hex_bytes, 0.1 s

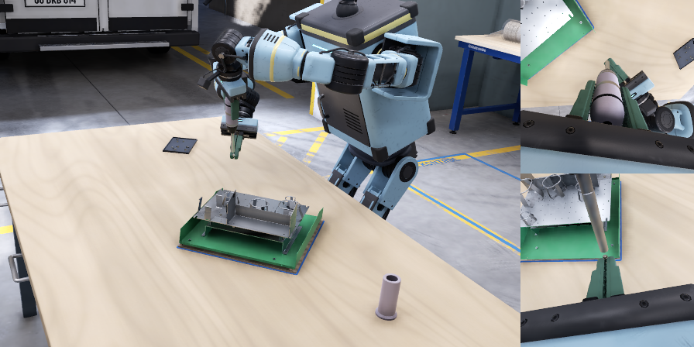R -38 654 1685, -10 65 -75, -99 -2 12, 2. L -50 495 1610, 6 93 37, -44 -30 84, 36. Base. Camera 1546, 2 39 92, 100 -6 0

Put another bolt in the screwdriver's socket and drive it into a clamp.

800800800800800800FFF80180481B800800800FFF800800800
